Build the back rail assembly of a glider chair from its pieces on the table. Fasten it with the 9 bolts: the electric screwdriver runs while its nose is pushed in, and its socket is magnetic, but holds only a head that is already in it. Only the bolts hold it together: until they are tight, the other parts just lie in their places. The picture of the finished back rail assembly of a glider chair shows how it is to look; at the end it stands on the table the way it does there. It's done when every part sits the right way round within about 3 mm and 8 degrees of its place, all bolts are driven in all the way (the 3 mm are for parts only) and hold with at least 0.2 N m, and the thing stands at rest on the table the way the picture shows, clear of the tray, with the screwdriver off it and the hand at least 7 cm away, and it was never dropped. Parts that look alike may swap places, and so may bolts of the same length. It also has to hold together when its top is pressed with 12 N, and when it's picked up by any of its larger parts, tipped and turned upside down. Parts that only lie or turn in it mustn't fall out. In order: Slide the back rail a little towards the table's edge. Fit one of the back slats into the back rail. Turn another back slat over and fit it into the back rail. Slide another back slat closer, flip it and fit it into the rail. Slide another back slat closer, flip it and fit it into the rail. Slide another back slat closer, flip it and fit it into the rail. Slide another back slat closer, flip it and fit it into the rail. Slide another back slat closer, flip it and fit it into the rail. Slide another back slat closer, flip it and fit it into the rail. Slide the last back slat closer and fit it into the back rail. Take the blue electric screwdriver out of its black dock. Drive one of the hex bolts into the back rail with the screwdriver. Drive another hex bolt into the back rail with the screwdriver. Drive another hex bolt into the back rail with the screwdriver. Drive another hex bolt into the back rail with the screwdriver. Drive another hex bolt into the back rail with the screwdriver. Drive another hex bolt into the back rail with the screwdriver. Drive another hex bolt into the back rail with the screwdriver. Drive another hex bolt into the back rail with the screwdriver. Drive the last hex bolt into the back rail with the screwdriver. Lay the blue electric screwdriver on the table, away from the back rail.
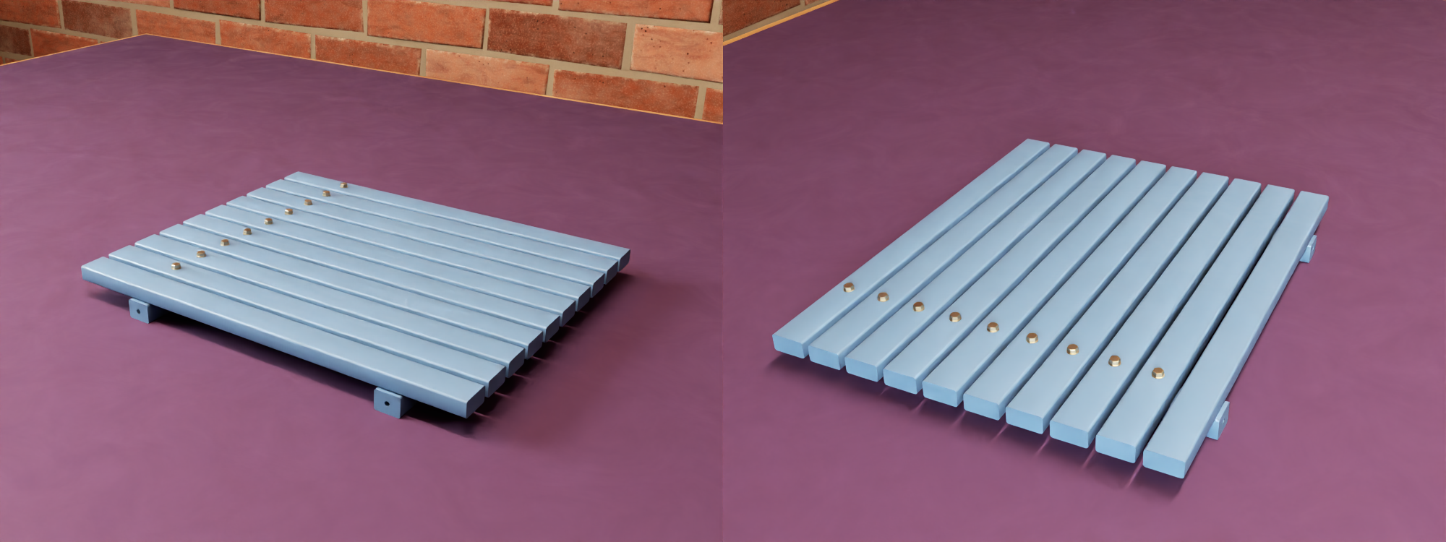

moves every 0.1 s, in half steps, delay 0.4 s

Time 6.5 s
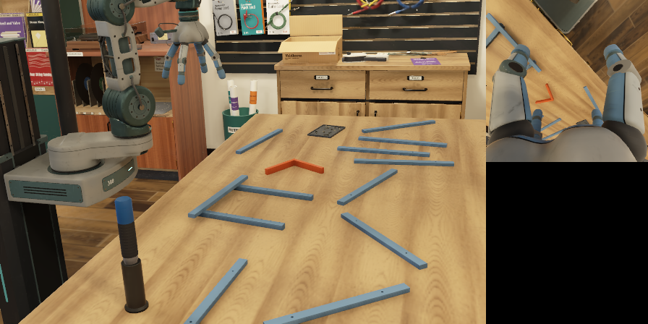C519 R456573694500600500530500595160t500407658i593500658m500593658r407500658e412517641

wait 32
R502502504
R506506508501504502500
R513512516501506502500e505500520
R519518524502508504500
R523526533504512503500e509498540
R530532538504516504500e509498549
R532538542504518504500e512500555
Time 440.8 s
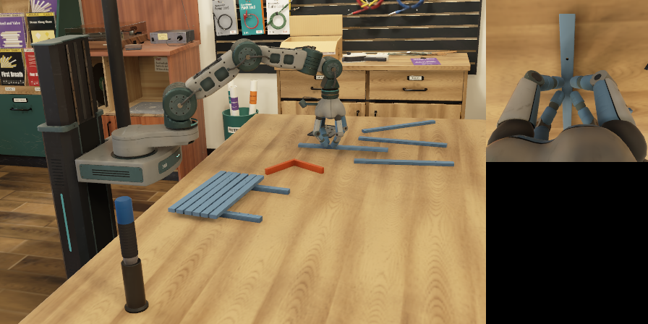C519 R567646736500600500590500543022t500480656i521500656m500521656r480500656e497565727

R459494569500504500500
R454498581
R452500586501504502500
R450500589501504502500
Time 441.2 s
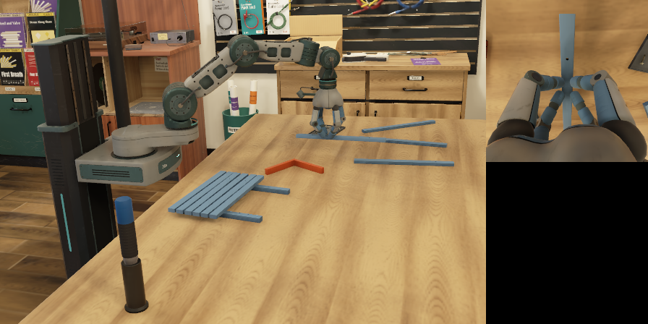C519 R565638741500600500591500542022t500480656i521500656m500521656r480500656e494562729

R450498589500504500500
R450498589500504500500
R450500589
R452500586500504500500
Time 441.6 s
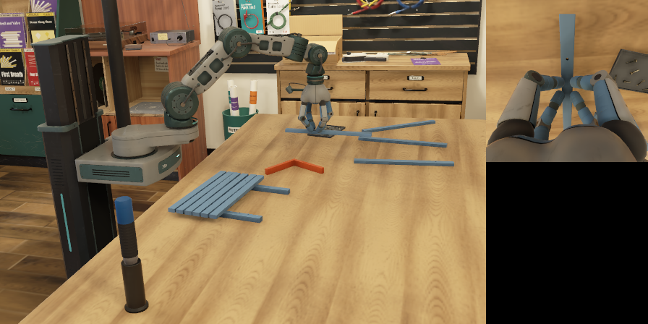C519 R555638757500600500592500540022t500480656i521500656m500521656r480500656e488556737

R450500587
R450500587500504500500
R450502587
R450502587500504500500
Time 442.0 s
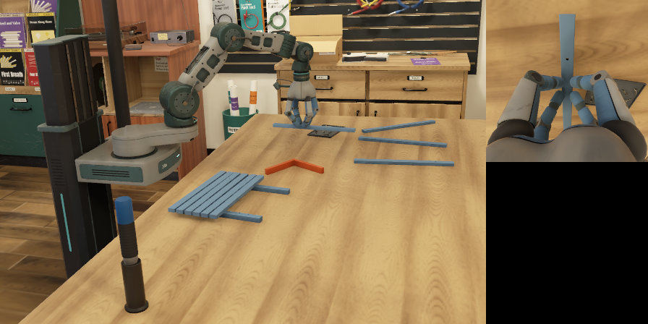C519 R545638776500600500593500537022t500480656i521500656m500521656r480500656e482553747

R448500590502504499500
R448500590502504499500
R450502589
R450502589500504500500
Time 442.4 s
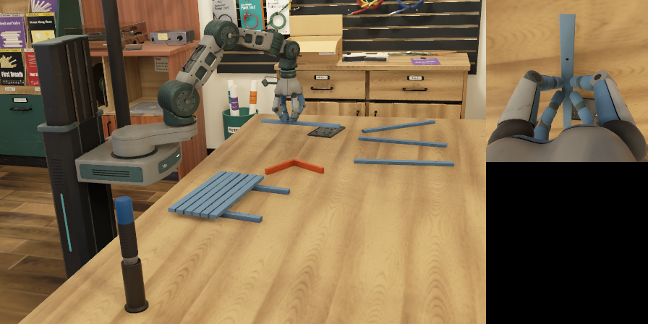C519 R535638794500600500594500535022t500480655i521500656m500521656r480500656e477552756

R450502589
R450500587500504500500
R452500586
R452500586502504499500
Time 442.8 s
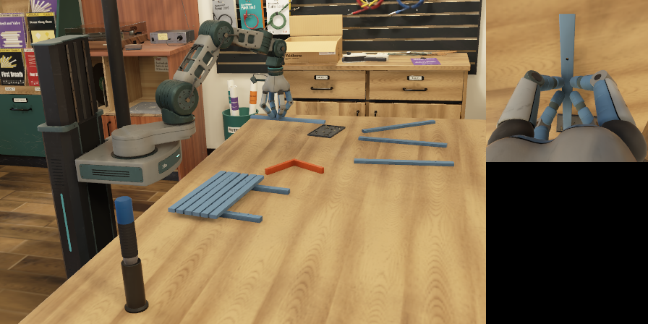C519 R524638813500600500595500532022t500480655i521500656m500521656r480500656e472553767

R451500585502504499500
R452500582500504500500
R456502574
R465504563502502499500
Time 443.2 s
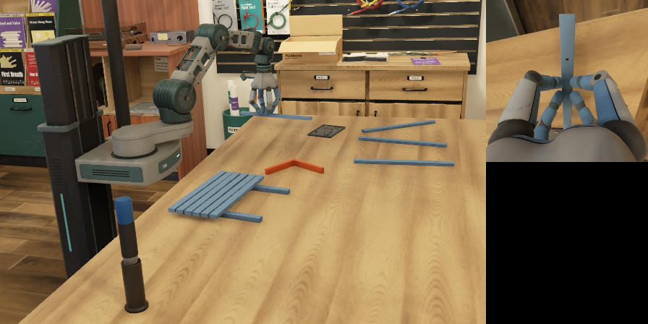C519 R513639831500600500596500529022t500480655i521500656m500521656r480500656e467557779

R473508548502502499500
R480518536
R487524525
R492524513
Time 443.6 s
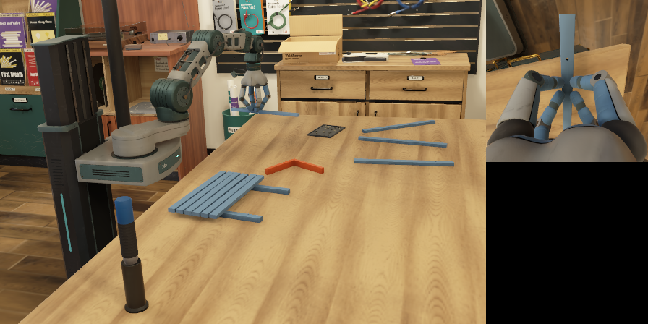C519 R503639849500600500596500527022t500480655i521500656m500521656r480500656e463563790

R498520507
R499518503500502500500
R501514502
R500508500
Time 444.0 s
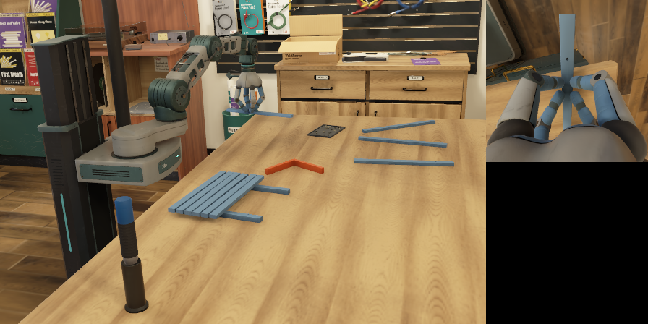C519 R499642857500600500597500526022t500480655i521500656m500521656r480500656e461569796

R499504498
R499502498
hold
hold
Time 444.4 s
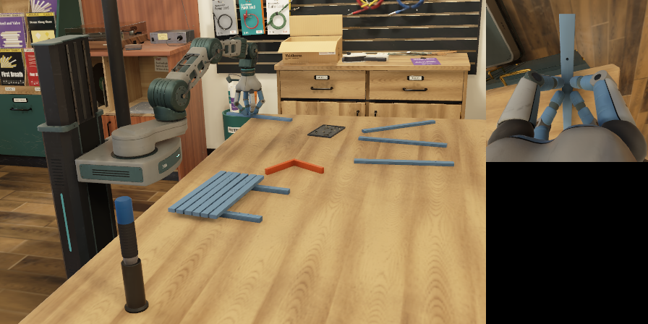C519 R498646858500600500597500525022t500480655i521500656m500521656r480500656e461571798

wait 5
R502500499t500513494i478500488m500479488r523500487
R504504499t500520488i468500479m500468479r533500478
R506508498r534500477
R504510499i467500478m500467478
R500508500
